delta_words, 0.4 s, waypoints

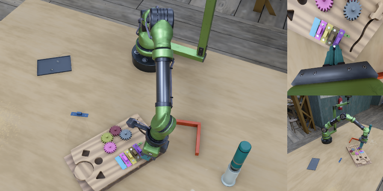R 10 947 507, -21 98 6, 29 0 96, 6. Camera 993, 0 78 63, 100 0 0

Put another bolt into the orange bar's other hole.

R up 1 away 1 close 6
